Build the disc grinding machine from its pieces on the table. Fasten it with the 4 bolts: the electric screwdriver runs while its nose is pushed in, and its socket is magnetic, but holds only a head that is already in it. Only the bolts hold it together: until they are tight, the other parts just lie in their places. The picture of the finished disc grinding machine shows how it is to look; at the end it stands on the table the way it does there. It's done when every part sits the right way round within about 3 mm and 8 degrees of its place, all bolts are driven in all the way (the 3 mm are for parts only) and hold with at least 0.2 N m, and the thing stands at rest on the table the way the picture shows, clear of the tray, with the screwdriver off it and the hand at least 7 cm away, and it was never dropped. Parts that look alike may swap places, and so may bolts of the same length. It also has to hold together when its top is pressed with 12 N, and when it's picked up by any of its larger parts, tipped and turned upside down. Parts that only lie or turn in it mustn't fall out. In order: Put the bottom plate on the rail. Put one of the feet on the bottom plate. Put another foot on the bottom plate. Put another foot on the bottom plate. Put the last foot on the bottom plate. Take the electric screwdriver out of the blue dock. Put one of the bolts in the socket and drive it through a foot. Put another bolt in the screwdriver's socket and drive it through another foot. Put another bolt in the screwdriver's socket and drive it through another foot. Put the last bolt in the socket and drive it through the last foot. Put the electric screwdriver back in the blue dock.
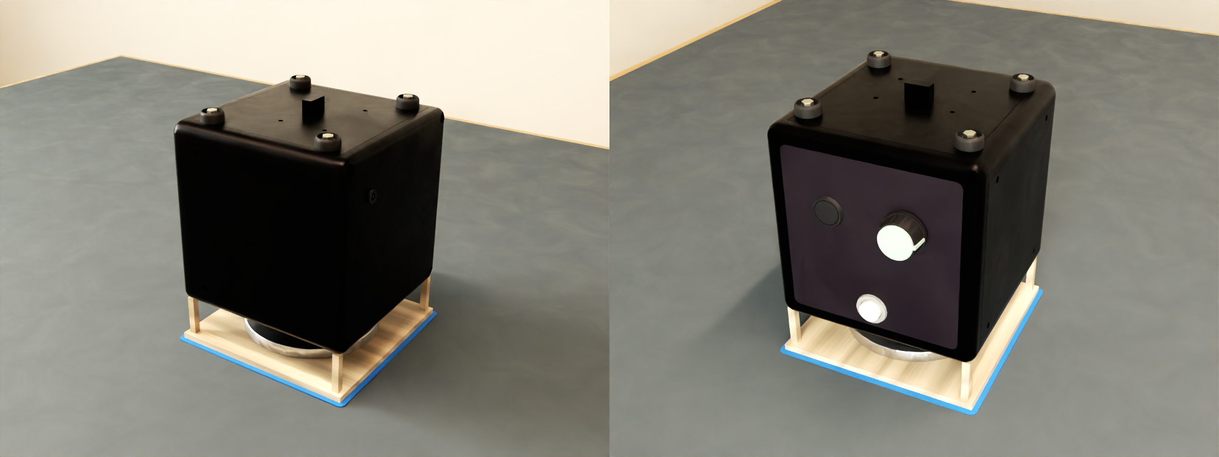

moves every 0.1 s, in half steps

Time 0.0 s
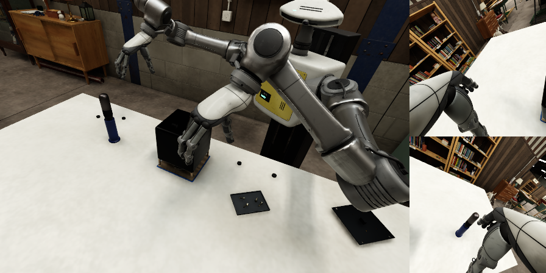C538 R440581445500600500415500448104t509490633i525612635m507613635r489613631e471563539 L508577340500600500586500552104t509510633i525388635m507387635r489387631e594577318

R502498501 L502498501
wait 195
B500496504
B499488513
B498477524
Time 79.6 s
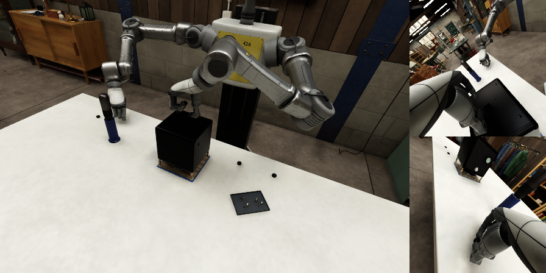C538 R409649465500600500534500406003t517537623i518566624m507547580r489544572e405569571 L490592394499600502590502457016t516472622i517426623m507453580r489456571e591578390

hold
R502500501i500495498m500500496r500500497
Rt500505499i500495499m500500497r500500497
Rt500505499m500500497r500500497
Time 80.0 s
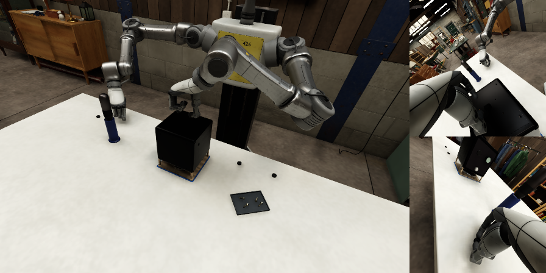C538 R409649465500600500534500406002t518538622i518565623m507547575r490544567e405570571 L490592394499600502590502457016t516472622i517426623m507453580r489456571e591578390

Rm500500497r500500497
R499496502t500505498m500500497r500500497
R499492502t500505498m500500497r500501497
R502486501t500505498m500501498
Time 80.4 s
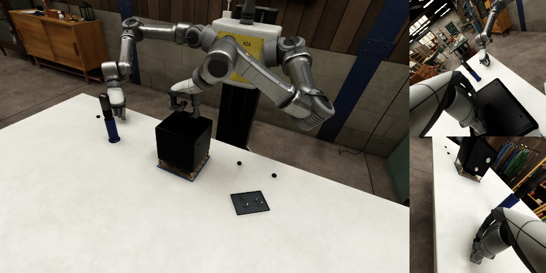C538 R409648465500600500534500406002t518538622i518565624m507547571r490544563e405569571 L490592394499600502590502457016t516472622i517426623m507453580r489456571e591578390

R502480501t500505498i501496498m500501498
R501476503t500505498r499501499
R503476503t500505498
R504484501t500505498
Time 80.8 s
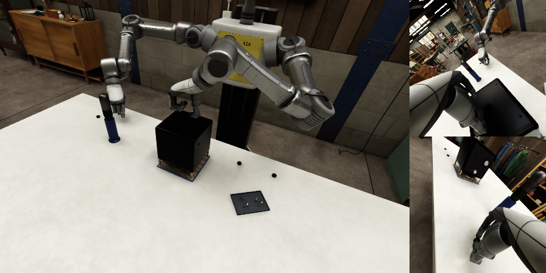C538 R409644465500600500534500406002t518538622i519565623m507548569r489546562e405565571 L490592394499600502590502457016t516472622i517426623m507453580r489456571e591578390

R502492501t500505498
Rt500505498
Rt500505498
Rt500505498
Rt500505498
Rt500505498
Rt500505498
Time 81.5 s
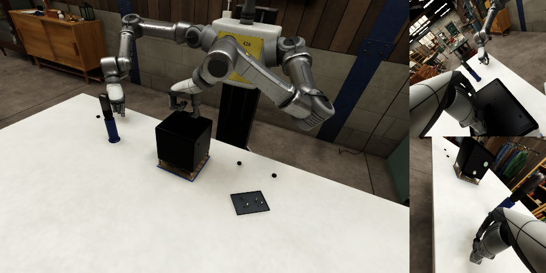C538 R409643465500600500534500406002t518538622i519565623m507548569r489546562e405565571 L490592394499600502590502457016t516472622i517426623m507453580r489456571e591578390

Rt500505498
Rt500505498
Rt500505499
Rt500505499
Rt500505498
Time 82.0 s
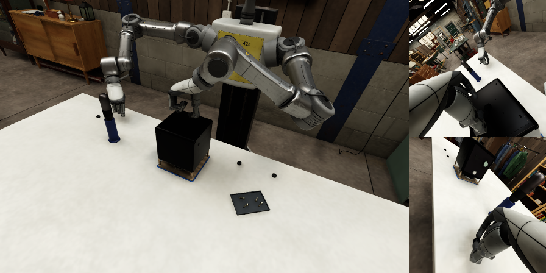C538 R409643465500600500534500406002t518538623i519565623m507548569r489546562e405565571 L490592394499600502590502457016t516472622i517426623m507453580r489456571e591578390

Rt500505498
Rt500505498
Rt500505498
Rt500505498
Rt500505498
Rt500505498
Rt500505498
Rt500505498
Rt500505498
Rt500505498 Lt500499500i500501500
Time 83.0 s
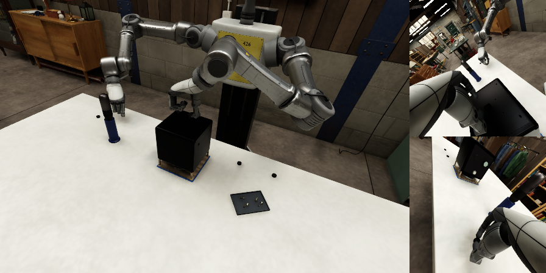C538 R409643465500600500534500406002t518538622i519565623m507548569r489546562e405565571 L490592394499600502590502457016t516472622i517426623m507453580r489456571e591578390

R504490500t500505498 L508498501t500497499i500503499r500500499
R508482495t500505498 L515498499502498501500t500494499i501506498m500500497r500500497
R516468487t500505498 L532496499506494500500t500500501i500500501m500499501r501500500
R522456481t500505499 L549494499511492500500t500502501i500498501r500500501
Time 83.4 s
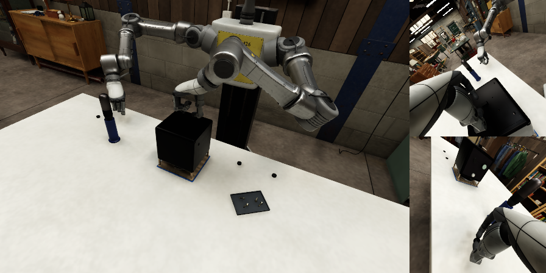C538 R411639463500600500534500406002t518538622i519565623m507548569r489546562e405563570 L495592394499600505592503460012t516470622i518429623m507453579r490457570e594579390

R529446474t500505499 L571496499515488501500
R531442469t500505498 L584498497517484500500
R534440466t500505498 L592506498520484499500
R532442465t500505498 L593518496522484498500
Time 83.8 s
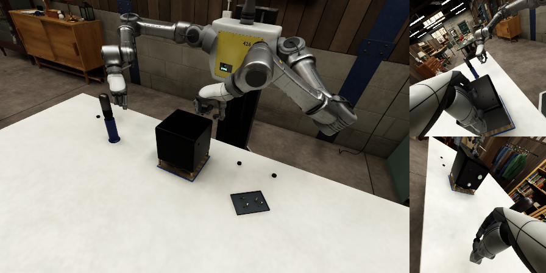C538 R417626456500600500534500406002t518538622i519565623m507548569r489546562e403563566 L513593393497598517596508472015t516471622i518427624m507453580r489456571e611583391

R535444464t500505498 L589534495523484496500
R536446462t500505498 L586546494521484495500
R538448461t500505498 L577560493521484495500
R539450459t500505498 L569570494521484495500
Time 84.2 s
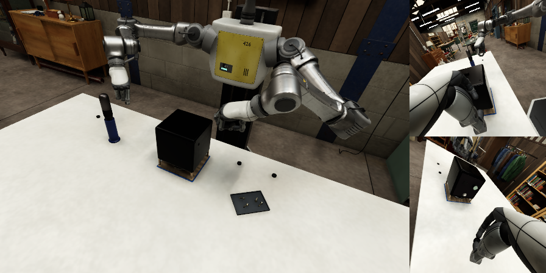C538 R425615447500600500534500406002t518538622i519565623m507548569r489546562e401566558 L530604392497595532599508485015t516471622i518427624m507453580r489456571e630590397

R540452457t500505498 L560578493519486494500
R541454453t500505498 L553582494519486494500
R544454452t500504498 L544586497519486494500
R546456451t500504498 L539588498517486494500
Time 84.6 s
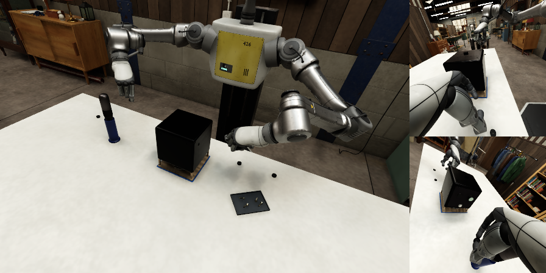C538 R433605436500600500534500406002t518538622i519565623m507548569r489546562e399570544 L541622391496589546600505497015t516471622i518427624m507453580r489456571e641598405

R548458452t500505499 L535586498515488493500
R551462451t500505499 L532580499515488495500
R551464449498500499500t500505499 L524568498513490494500
R552466447t500505498 L517554500508492495500
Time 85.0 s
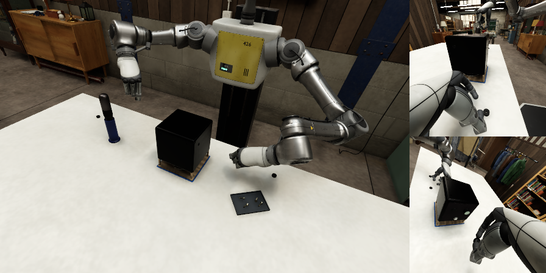C538 R444597425500600500534500406002t518538623i519565623m507548569r489546562e399573527 L547639391496583555600501506015t516471622i518427624m507453580r489456571e645605411

R550472446t500505498 L510536502505496498500
R550474446t500505498 L507522503504498500500
R548478445t500505498 L504510501503498499500
R548482445t500505498 L501502503
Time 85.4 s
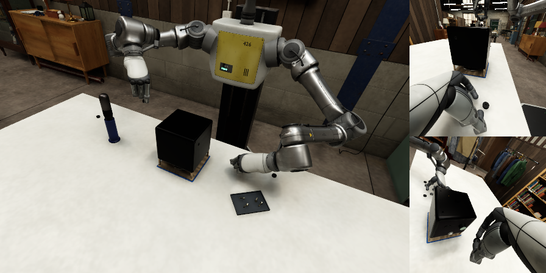C538 R455592412500600500534500406002t518538622i519565623m507548569r489546562e403573508 L548643391496582557600499508015t516471622i518427624m507453580r489456571e646608413

R548488445t500505498
R549494448t500505498 L501498503
R551502449t500505498
R549508450t500505498
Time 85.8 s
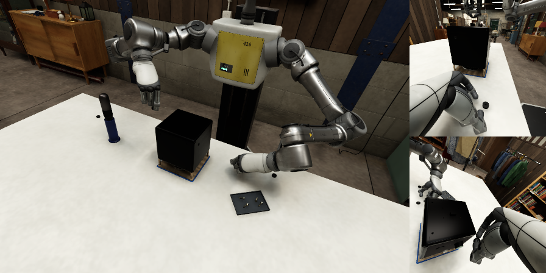C538 R465592399500600500534500406002t518538622i519565623m507548569r489546562e409574492 L548643391496582557600499508015t516471622i518427624m507453580r489456571e646607413

R543516454t499505498
R537522458t499505498
R526526469t499505498
R518524479t499505498
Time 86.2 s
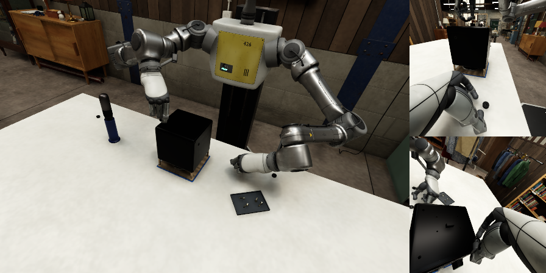C538 R472597391500600500534500406002t518538622i519565623m507548569r489546562e415577482 L548643391496582557600499508015t516471622i518427624m507453580r489456571e646607413

R511518489t499505498
R504510495t499505498
R502506501t499505498
Rt499505499
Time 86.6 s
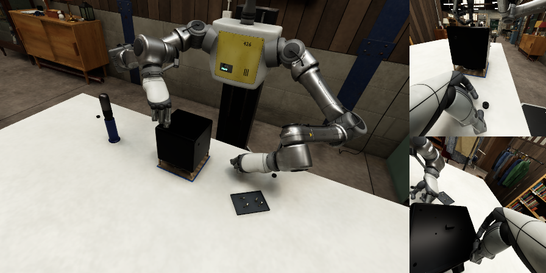C538 R474600389500600500534500406002t518538622i519565623m507548569r489546562e417579481 L548643391496582557600499508015t516471622i518427624m507453580r489456571e646607413

Rt499505499
Rt499505498
Rt499505498
Rt499505498
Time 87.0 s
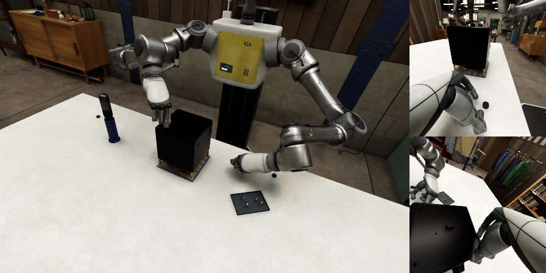C538 R474600389500600500534500406002t518538623i519565623m507548569r489546562e417579481 L548643391496582557600499508015t516471622i518427624m507453580r489456571e646607413

Rt499504498
Rt499504498
Rt499505498
Rt499505498
Rt499505498
Rt499505498
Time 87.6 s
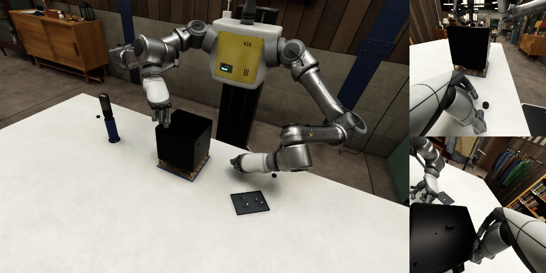C538 R474600389500600500534500406002t518538622i519565623m507548569r489546562e417579481 L548643391496582557600499508015t516471622i518427624m507453580r489456571e646607413

Rt499505499
Rt499505499
Rt499505498
R499498504t499505498
